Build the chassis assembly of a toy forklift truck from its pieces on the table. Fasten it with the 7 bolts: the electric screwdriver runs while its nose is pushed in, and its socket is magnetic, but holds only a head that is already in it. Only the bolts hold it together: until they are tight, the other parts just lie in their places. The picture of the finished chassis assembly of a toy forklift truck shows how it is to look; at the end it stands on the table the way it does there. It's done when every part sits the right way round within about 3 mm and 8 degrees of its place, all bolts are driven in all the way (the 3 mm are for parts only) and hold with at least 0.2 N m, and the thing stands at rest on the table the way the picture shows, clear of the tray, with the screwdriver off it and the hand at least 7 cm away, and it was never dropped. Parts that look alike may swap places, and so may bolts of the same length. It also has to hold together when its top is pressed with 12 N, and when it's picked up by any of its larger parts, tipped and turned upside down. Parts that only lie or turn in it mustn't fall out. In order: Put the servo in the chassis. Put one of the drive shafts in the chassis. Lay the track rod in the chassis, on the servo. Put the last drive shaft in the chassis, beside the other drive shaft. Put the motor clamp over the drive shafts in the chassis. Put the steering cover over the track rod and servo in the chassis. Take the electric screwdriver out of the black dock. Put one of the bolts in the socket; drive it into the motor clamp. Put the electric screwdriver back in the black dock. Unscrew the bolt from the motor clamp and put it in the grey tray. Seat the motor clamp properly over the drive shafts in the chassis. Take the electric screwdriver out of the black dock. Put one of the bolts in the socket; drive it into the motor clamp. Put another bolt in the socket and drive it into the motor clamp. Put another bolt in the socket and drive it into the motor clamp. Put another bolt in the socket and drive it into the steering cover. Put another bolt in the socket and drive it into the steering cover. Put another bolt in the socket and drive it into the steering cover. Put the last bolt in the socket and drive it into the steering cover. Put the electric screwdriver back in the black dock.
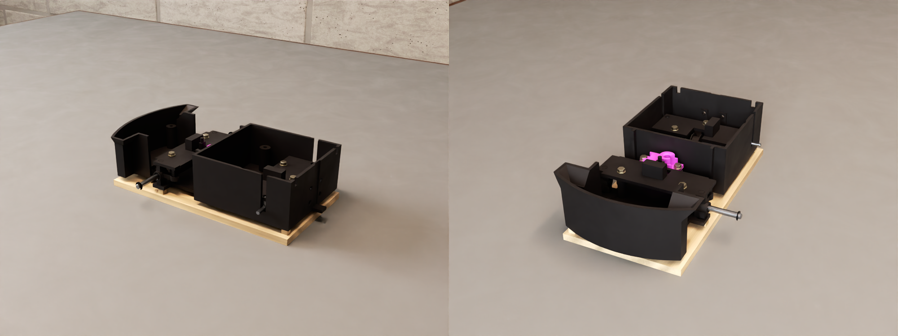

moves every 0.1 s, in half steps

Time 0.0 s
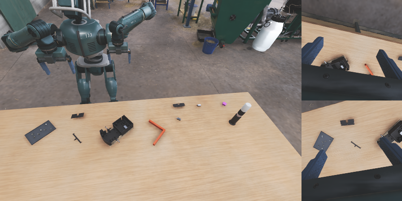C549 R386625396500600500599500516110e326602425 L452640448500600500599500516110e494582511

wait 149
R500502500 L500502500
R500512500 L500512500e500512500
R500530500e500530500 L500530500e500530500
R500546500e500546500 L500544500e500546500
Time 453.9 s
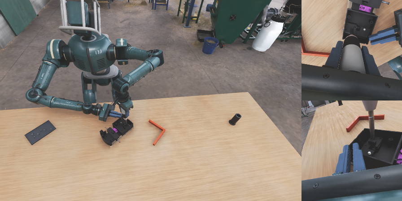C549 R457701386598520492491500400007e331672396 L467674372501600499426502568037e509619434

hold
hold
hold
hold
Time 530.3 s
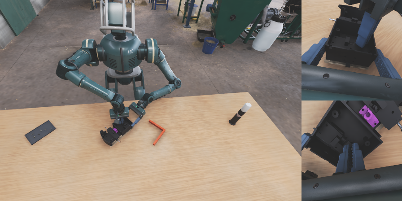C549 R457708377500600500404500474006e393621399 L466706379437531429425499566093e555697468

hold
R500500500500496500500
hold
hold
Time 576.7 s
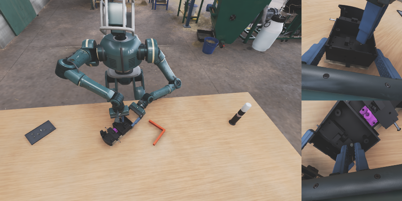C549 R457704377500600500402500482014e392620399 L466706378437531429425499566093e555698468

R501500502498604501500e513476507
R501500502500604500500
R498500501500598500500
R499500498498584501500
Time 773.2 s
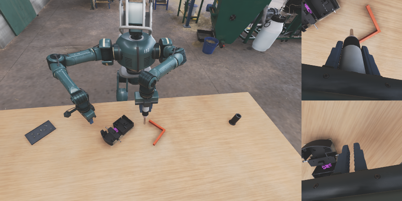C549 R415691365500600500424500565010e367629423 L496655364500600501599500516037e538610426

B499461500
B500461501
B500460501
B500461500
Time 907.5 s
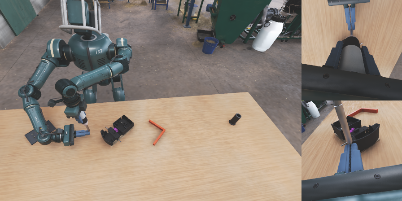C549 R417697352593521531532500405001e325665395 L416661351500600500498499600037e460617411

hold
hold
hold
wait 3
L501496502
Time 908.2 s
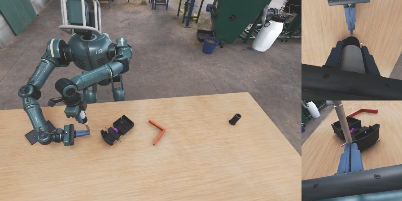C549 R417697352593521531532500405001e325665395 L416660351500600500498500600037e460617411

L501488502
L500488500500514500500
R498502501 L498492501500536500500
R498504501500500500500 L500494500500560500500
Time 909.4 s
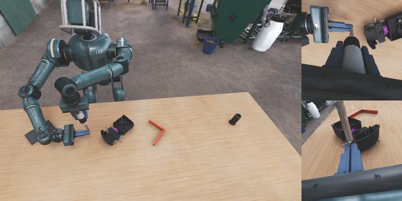C549 R416696352593520531532500405001e325665395 L416659351500600500598500520037e460619411

L509494509500518500500
L514492511e522488507
L514492511
L511492508
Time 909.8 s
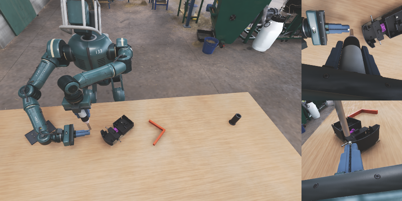C549 R417696352593520531532500405001e325665395 L418658353500600500599500516037e464617412

hold
hold
hold
hold
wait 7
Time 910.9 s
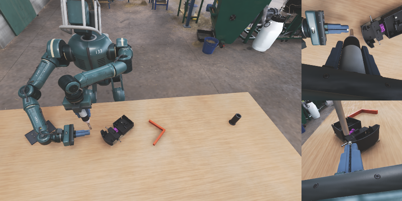C549 R416696352593520531532500405001e325665395 L419657354500600500599500516037e465617412

L494500497
L485502492
L484506490
L489508492
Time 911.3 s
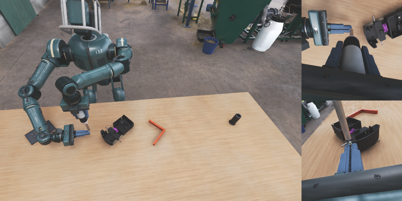C549 R416696352593520531532500405001e325665395 L416659352500600500599500516037e461618411

L495508496
L498506501
L499502503499480498500
L501500502500452500500
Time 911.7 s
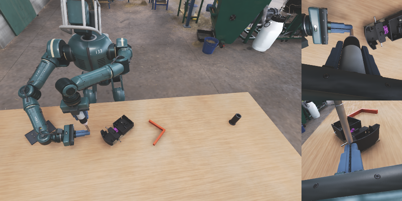C549 R416697352593521531532500405001e325665395 L416660352500600500596500527037e461619411

L500498500500438500500
L500498500500434500500
L498498501500432500500
L497500499500432500500
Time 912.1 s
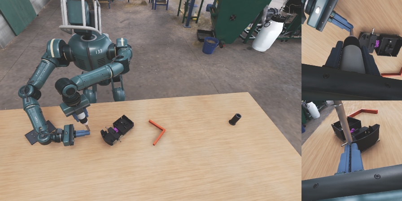C549 R416697352593521531532500405001e325665395 L416660352500600500572500570037e460618411

L497500499500432500500
L497500499500432500500
L499500498500432500500
L501500497500432500500
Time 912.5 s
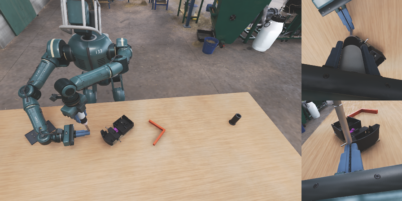C549 R416697352593521531532500405001e325665395 L416660351500600501528499596037e459618411

L501500497498432501500
L500500500499432498500
L500500500499462498500
L501502502500506500500
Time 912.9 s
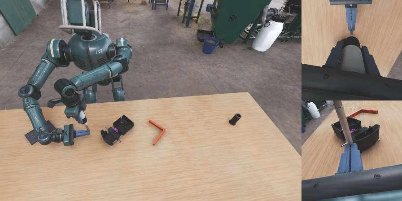C549 R417696352593521531532500405001e325665395 L416661351500600500492500600037e459617411

L503502501500518500500
R500498500 L501500502500504500500
hold
L501496502
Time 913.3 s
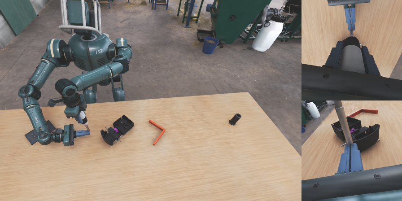C549 R417697352593521531532500405001e325665395 L416661351500600500498500600037e460617411

L501494502
hold
hold
L500498500
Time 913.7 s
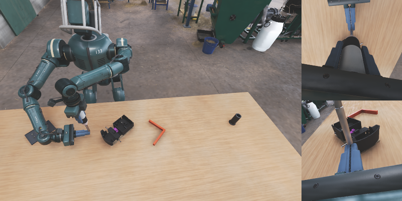C549 R417696352593520531532500405001e325665395 L416660351500600500498500600037e460617411

hold
hold
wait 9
L500496500
L500494500
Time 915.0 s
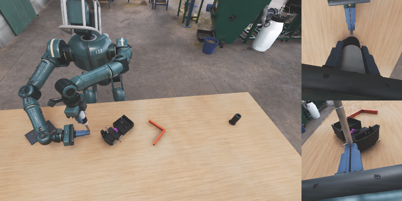C549 R417696352593520531532500405001e325665395 L416660351500600500498500600037e460617411

hold
hold
hold
hold
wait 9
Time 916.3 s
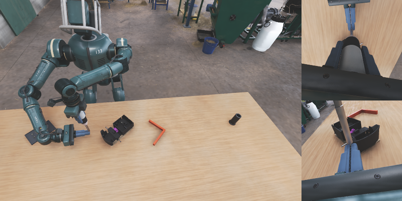C549 R417696352593520531532500405001e325665395 L416660351500600500498500600037e459617411

hold
hold
hold
hold
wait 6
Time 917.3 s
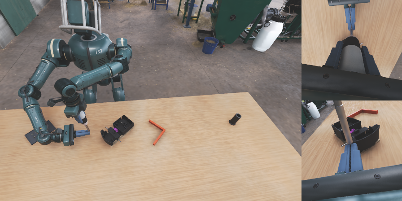C549 R417696352593520531532500405001e325665395 L416660351500600500498500600037e459617411

hold
hold
hold
hold
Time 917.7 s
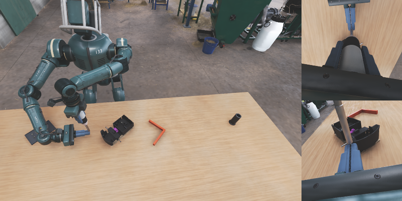C549 R417696352593520531532500405001e325665395 L416660351500600500498500600037e459617411

hold
hold
hold
hold
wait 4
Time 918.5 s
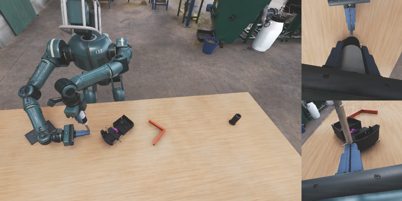C549 R417696352593520531532500405001e325665395 L416660351500600500498500600037e459617411

L501500502
R500500500500500500514
R500500500500500500508 L501500502
hold
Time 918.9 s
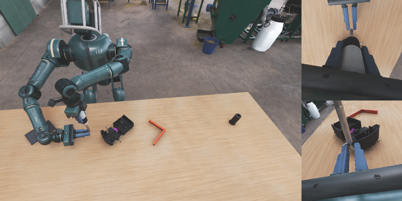C549 R417696352593521531532500405008e325665395 L416660351500600500498500600037e460617411

L498498501
L498496501
L501482502
L508470503500504500500
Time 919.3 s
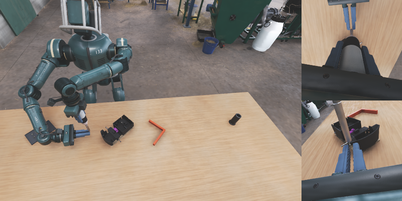C549 R417697352593521531532500405008e325665395 L416658352500600500499500600037e460617412

L522476509500518500500
R503500501 L539488514500530500500
R513502504499498503500 L549494515500536500500
R527502509497496506500 L549496517500538500500
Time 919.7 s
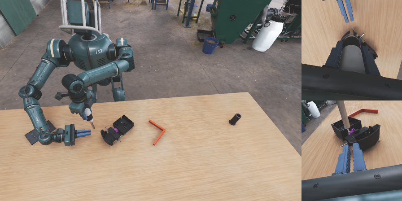C549 R418697352592522532533500405008e326665395 L424656354500600500521500598037e468615413

R548502514494494510500 L549498517500538500500e552494514
R566504518494492514500 L549498515500538500500
R580506519493490517500 L549496517500538500500
R585508521491488518500 L548496518500536500500
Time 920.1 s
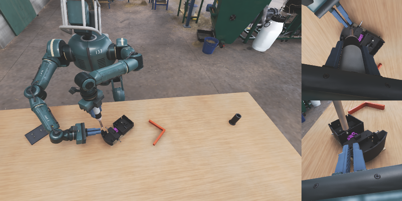C549 R433698356587533537539499408008e336663392 L435656358500600500548500588037e479615416

R586508523491488518500 L549498517502536499500
R584506524491488518500 L549498517502538499500
R582504523490490516500 L549498515500536500500
R579502522492490515500 L547498516500536500500
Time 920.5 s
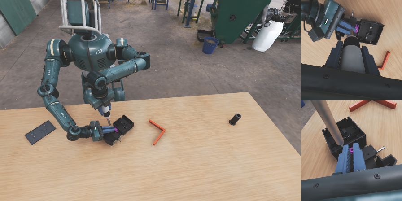C549 R451699361578546541547499412008e356658392 L446656361500600500570500571037e489616420

R564506519494492514500 L545498517500538500500
R548508514495494512500 L548498518500538500500
R526512507 L548496518500536500500
R511514503 L547496516502536499500
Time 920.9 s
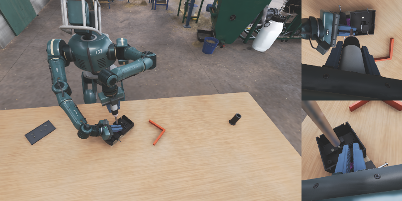C549 R460701363573553543551500414008e374657397 L456656365500600500587500549037e498618425

R500510500 L546496515502536499500
L546498515500538500500
L550502515500538500500e534504527
L546510515500534500500
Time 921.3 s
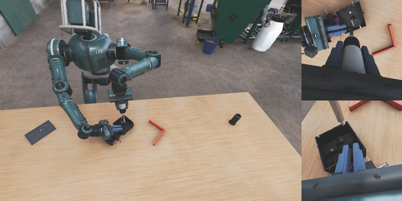C549 R460701363574552543551500414008e374657397 L466657368500600500597500522037e505619429

L530526509500522500500
L513542503
L503548501
L499548503
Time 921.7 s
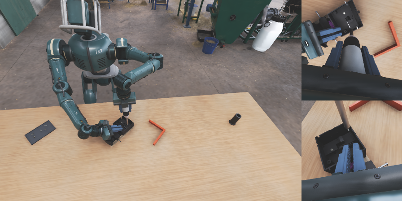C549 R460701363574552543551500414008e374657398 L469666369500600500599500516037e509623432

L500542500
L499532498
L500518500
hold
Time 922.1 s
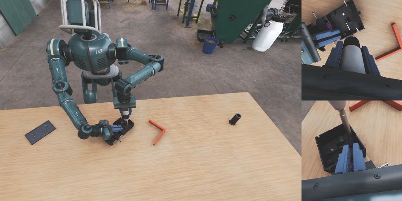C549 R460701363574552543551500414008e374657398 L469672369500600500599500516037e510627432

hold
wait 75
L501498497
L503500494
L503502494
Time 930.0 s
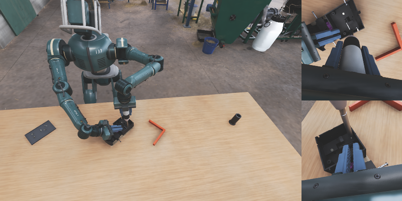C549 R460701363574552543551500414008e374657398 L469672369500600500599500516037e510627432

L503502494
hold
hold
hold
hold
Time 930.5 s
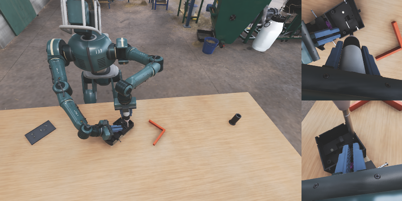C549 R460701363574552543551500414008e374657398 L470673368500600500599500516037e509627431

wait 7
L500502500
L500504500
L500506500
L500504500
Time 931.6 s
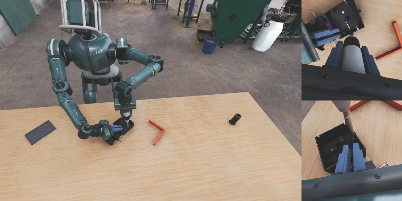C549 R460701363574552543551500414008e375657398 L470674368500600500599500516037e510627431

R500500500500500500500 L500498500
hold
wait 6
L500496500
L500494500
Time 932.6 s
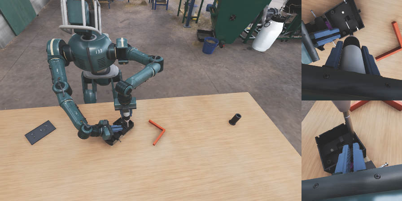C549 R460701363574552543551500414008e374657397 L470673368500600500599500516037e510627431

hold
hold
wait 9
L498502501
L498504501
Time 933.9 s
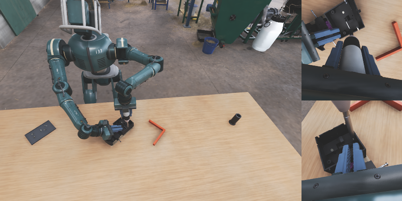C549 R460701363574552543551500414008e374657397 L469674368500600500599500516037e510627431

L498504501
L500498500
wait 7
L500496500
L500494500
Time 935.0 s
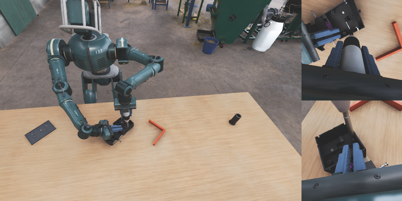C549 R460701363574552543551500414008e374657397 L469673368500600500599500516037e510627431

hold
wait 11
L501500502
L501504502
L502504499
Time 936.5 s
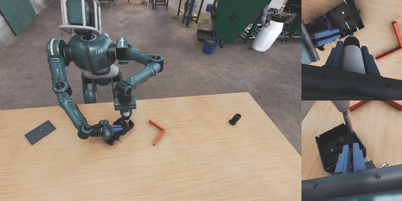C549 R460701363574552543551500414008e374657397 L470674368500600500599500516037e510627431

L500504500
L500504500
L500502500
L500500500
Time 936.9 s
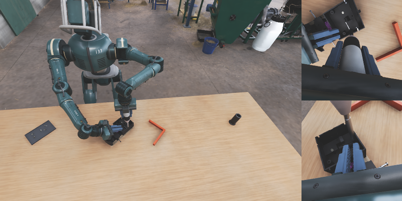C549 R460701363574552543551500414008e374657397 L470675368500600500599500516037e510628431

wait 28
L500502500
L500506500
L500508500
L500510500
hold
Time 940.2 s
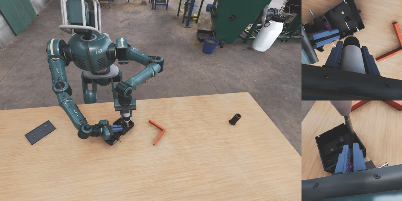C549 R460701364574552543551500414008e374657397 L470675368500600500599500516037e510628431

hold
hold
hold
hold
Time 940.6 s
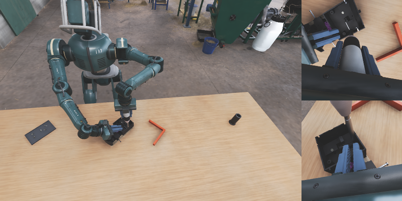C549 R460701364574552543551500414008e374657397 L470675368500600500599500516037e510628431

L500508500
hold
hold
hold
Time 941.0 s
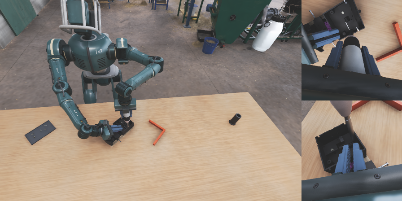C549 R460701364574552543551500414008e374657397 L470676368500600500599500516037e510628431

hold
L500508500
hold
hold
